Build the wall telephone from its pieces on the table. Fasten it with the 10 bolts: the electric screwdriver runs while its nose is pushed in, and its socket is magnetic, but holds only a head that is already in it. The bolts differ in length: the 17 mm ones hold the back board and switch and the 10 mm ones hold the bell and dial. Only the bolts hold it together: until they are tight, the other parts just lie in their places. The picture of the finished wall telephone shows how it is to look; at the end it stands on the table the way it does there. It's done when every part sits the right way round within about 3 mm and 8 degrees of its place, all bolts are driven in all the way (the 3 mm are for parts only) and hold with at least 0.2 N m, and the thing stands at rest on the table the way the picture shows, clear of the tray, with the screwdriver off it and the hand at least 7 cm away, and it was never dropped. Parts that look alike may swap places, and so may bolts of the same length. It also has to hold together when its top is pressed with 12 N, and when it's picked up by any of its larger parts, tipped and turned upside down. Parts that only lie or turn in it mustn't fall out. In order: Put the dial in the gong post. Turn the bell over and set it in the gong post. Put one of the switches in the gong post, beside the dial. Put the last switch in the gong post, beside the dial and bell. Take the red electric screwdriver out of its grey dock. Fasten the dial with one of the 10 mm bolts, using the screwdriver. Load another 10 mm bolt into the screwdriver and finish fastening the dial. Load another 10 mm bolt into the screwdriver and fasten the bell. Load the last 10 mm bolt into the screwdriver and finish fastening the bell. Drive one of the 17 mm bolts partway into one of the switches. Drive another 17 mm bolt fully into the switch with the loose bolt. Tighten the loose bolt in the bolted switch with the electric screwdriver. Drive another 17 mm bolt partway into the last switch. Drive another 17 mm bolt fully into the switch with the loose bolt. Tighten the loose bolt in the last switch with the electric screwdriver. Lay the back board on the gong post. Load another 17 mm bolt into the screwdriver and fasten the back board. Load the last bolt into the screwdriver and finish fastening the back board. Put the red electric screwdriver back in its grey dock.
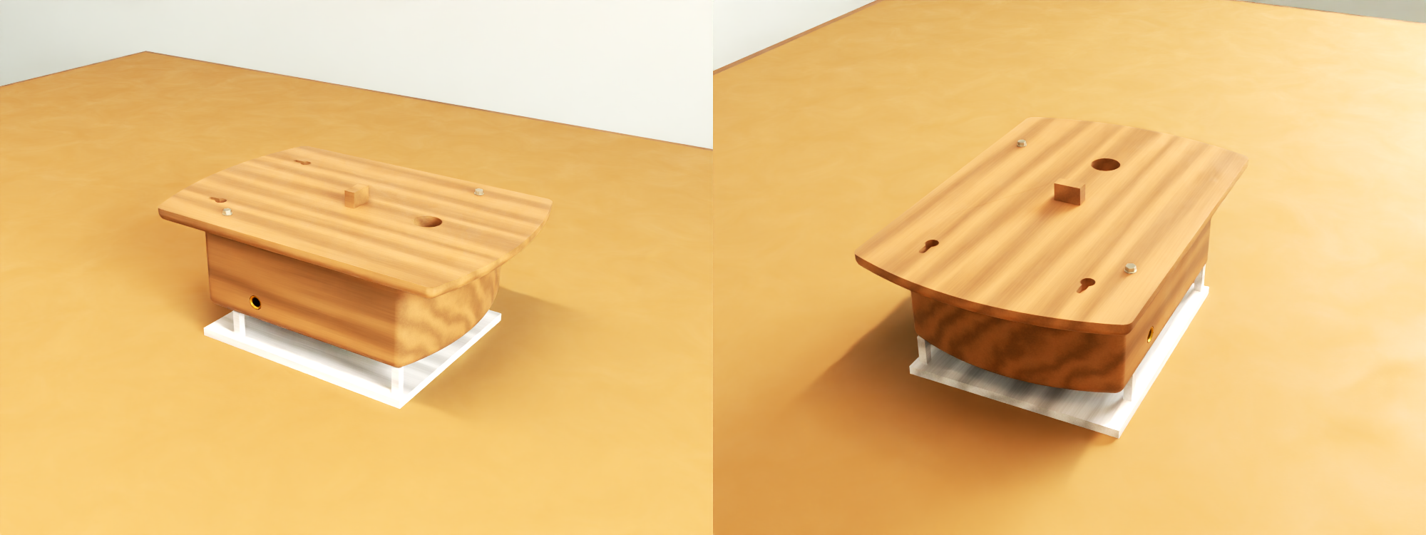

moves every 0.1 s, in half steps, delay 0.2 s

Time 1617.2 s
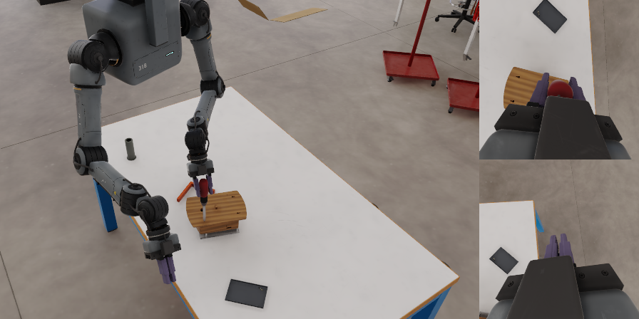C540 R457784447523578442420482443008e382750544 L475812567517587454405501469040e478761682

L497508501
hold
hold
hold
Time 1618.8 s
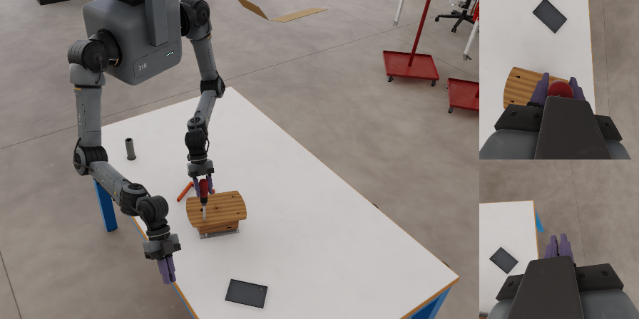C540 R458784447523578442420482443008e382750544 L475812567517587453405502468040e478761682

hold
hold
L499510502
hold
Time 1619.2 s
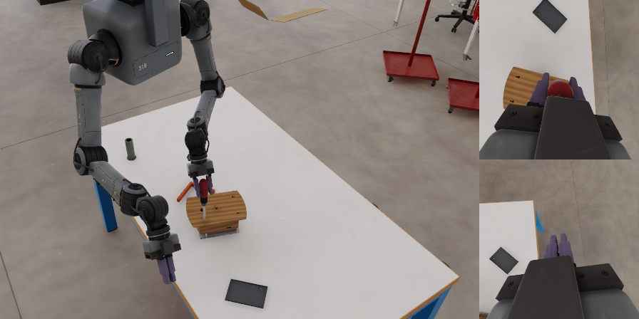C540 R458784447523578442420482443008e382750544 L475812567517587453405502469040e478761682

hold
hold
hold
L499510502
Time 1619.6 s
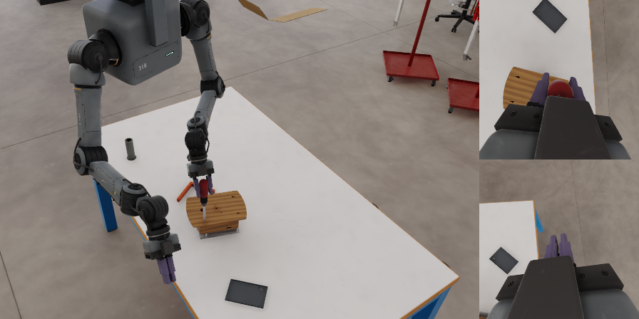C540 R458784447523578442420482443008e382750544 L475812567517587453405502469040e478761682

hold
hold
hold
hold
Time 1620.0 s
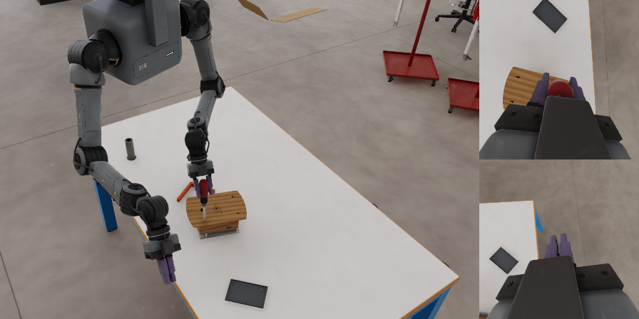C540 R458784447523578442420482443008e382750544 L475812567517587453405502469040e478761682

hold
hold
hold
hold
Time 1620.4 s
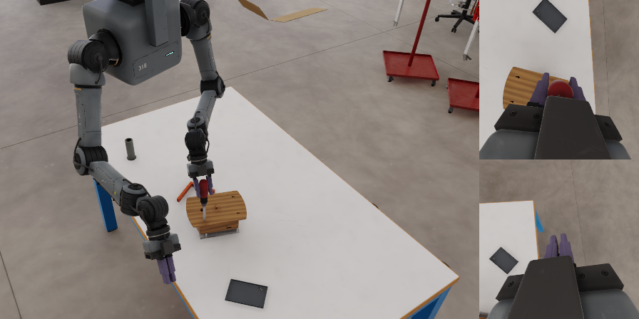C540 R458784447523578442420482443008e382750544 L475813567517587453405502469040e478761682

L500510500
hold
L499508502
hold
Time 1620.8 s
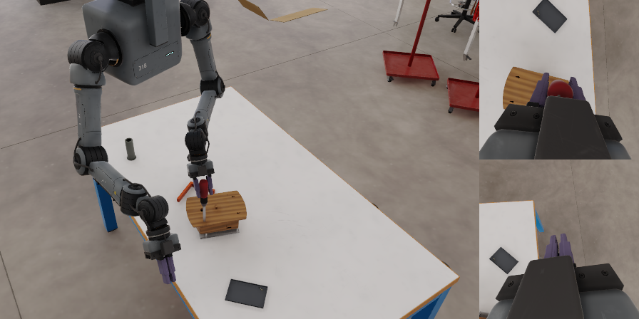C540 R458784447523578442420482443008e382750544 L475813567517587454405502469040e478761682

L499510502
hold
hold
hold
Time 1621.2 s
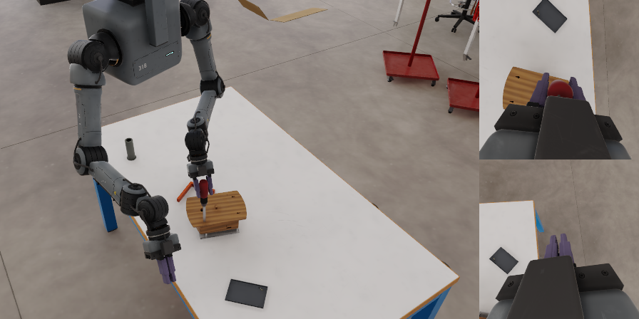C540 R458784447523578442420482443008e382750544 L475813567517587454405502469040e478761682

hold
hold
hold
hold
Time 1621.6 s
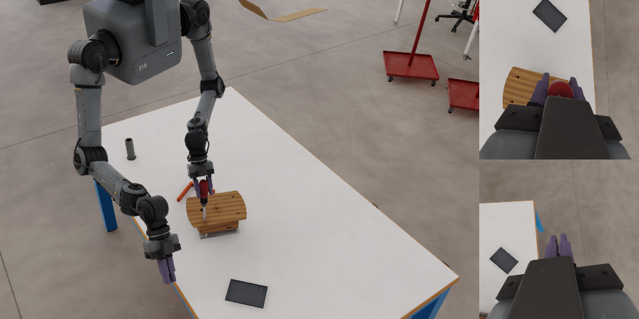C540 R457784447523578442420482443008e382750544 L475813567517587454405502469040e477761682

L499508502
hold
L499508502500504500500
hold
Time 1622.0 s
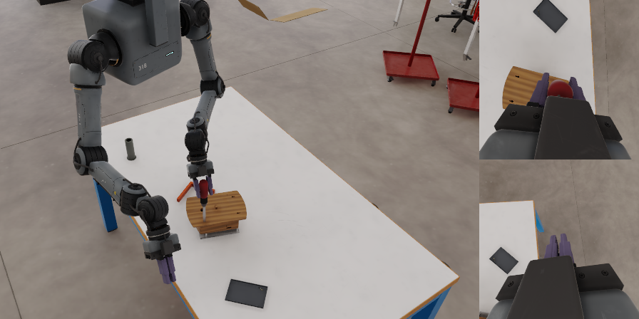C540 R457784447523578442420482443008e382750544 L475813567517587454405501468040e478761682

hold
hold
hold
hold
hold
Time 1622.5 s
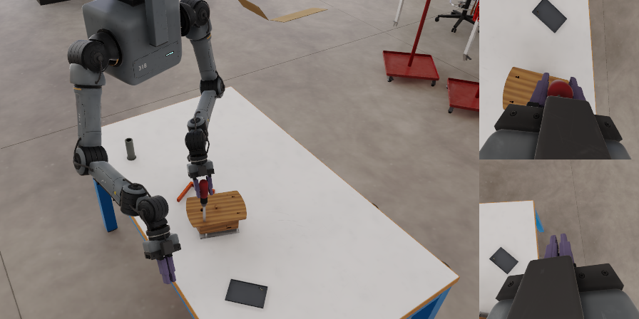C540 R457784447523578442420482443008e382750544 L475813567517587453405502469040e478761682

hold
hold
hold
hold
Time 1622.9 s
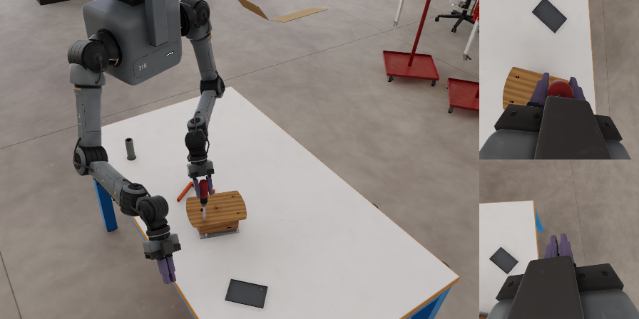C540 R458784447523578442420482443008e382750544 L475813567517587453405502469040e477761682

hold
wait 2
L497504501
L500498500
L500498500500492500500
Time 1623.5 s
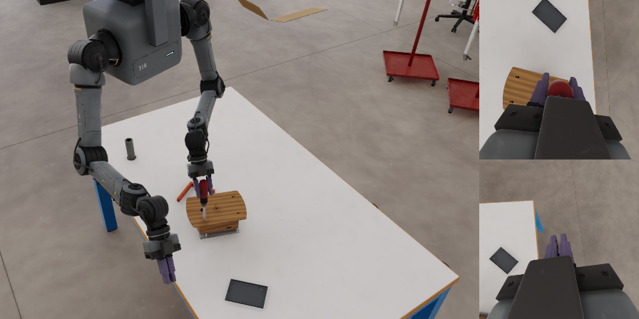C540 R458784447523578442420482443008e382750544 L475813567517587453405502469040e478761682

L501500503500482500500
L502498501500486500500
L502492501
L500486500
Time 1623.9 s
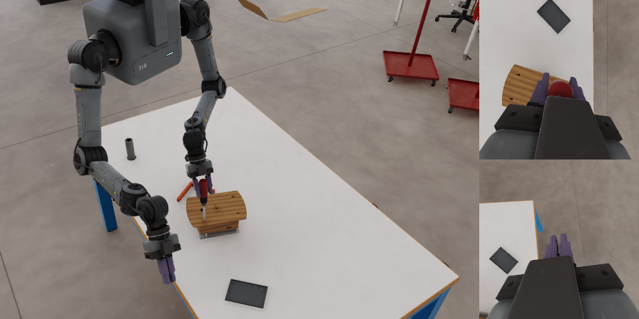C540 R457784447523578442420482443008e382751544 L475812567521587455408502461040e480760680

L500478500
L501482498
hold
L499494497
